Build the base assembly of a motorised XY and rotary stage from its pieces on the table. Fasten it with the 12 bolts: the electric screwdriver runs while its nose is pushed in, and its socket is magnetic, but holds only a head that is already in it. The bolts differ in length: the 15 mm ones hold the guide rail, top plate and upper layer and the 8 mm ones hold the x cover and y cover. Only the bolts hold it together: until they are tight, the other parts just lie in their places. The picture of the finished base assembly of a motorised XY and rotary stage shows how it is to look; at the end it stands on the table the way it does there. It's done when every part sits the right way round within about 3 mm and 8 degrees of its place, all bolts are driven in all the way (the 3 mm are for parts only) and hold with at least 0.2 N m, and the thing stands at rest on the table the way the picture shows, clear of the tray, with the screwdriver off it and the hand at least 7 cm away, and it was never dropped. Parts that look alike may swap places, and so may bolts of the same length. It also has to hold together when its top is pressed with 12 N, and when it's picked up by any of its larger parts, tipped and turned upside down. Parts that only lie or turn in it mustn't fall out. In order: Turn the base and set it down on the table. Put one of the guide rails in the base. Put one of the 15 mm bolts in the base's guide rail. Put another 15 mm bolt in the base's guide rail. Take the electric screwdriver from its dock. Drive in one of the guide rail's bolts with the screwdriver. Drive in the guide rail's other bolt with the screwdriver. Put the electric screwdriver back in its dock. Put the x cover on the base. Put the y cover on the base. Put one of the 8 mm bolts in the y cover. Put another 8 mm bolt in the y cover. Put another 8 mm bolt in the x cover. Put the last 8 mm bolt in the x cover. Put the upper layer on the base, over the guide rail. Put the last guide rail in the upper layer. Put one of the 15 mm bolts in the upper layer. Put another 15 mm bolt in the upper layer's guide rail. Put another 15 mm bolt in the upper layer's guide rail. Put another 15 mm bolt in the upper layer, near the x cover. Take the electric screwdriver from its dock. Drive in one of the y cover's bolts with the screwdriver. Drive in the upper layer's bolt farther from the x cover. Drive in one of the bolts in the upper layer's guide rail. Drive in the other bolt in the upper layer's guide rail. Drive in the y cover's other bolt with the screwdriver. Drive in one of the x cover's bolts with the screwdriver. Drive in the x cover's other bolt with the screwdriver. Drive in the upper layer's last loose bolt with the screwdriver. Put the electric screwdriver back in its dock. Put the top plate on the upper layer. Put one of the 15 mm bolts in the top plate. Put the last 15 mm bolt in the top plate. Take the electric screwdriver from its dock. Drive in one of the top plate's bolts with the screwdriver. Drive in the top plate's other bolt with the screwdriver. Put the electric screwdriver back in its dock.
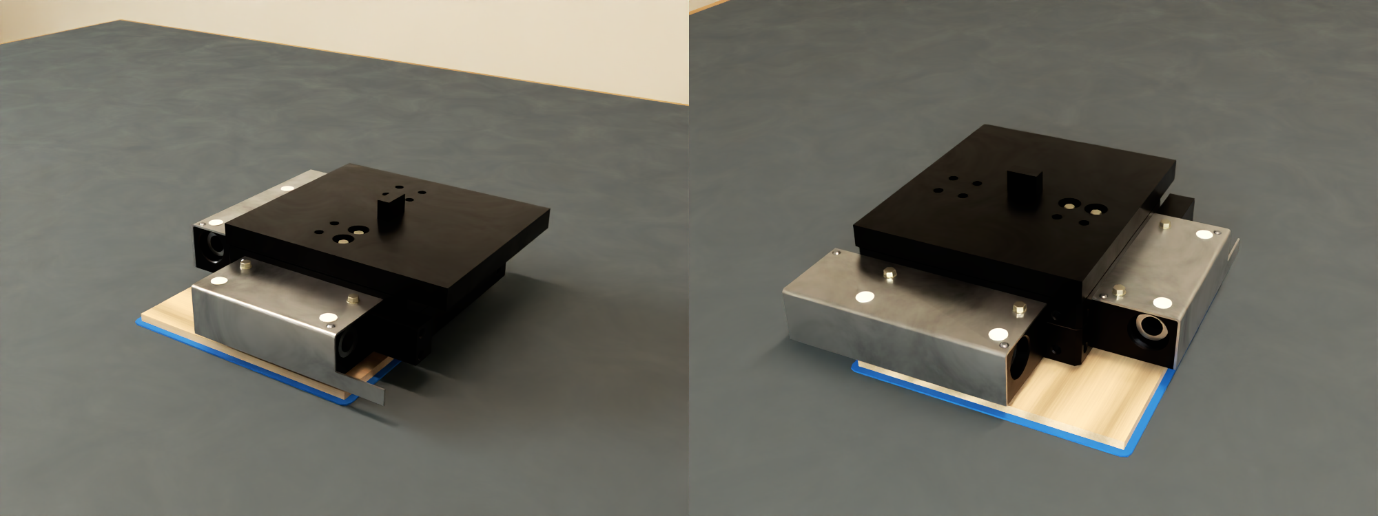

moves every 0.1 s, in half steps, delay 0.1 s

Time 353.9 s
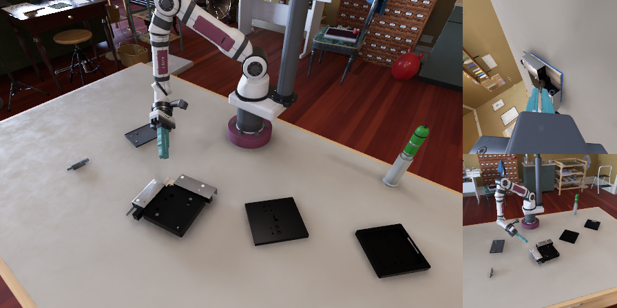C543 R451643398511541409559571539006

R526490463488534441500
R526492463490532440500
R526494461491532442500
R528492460493532442500
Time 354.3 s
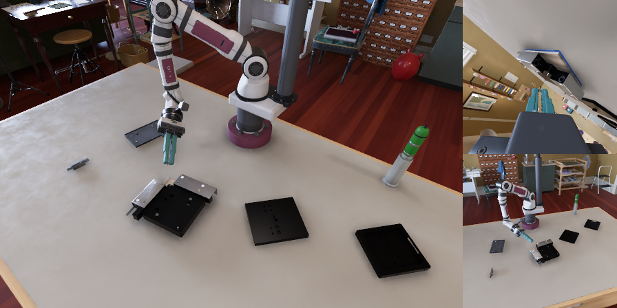C543 R457641389503531405591539515006

R529492460493530442500
R525502465494522452500
R518516476496516466500
R510526486498508480500
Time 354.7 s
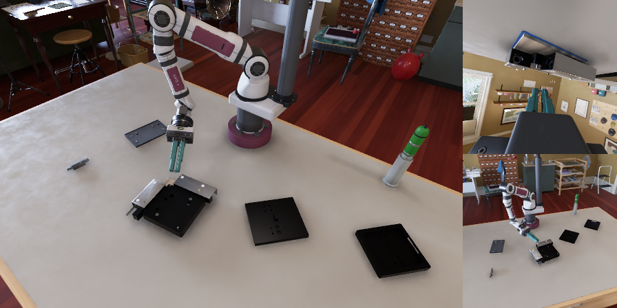C543 R462642382496527404600505497006

R504532493
R499526498
R500516500
hold
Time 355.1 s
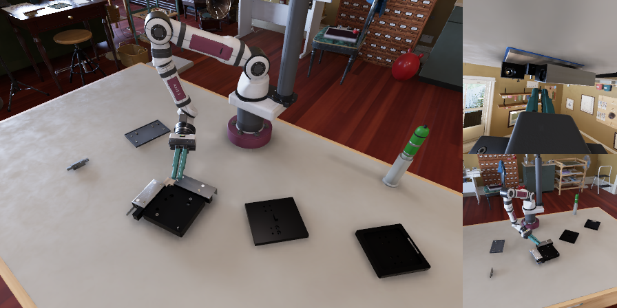C543 R463647381496526404600501496006

hold
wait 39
R500502500
hold
R500502500
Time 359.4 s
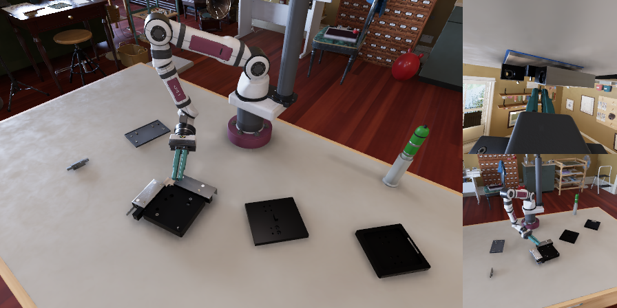C543 R463647381496527404600501496006

R500502500
R500502500
R500502500
R500504500
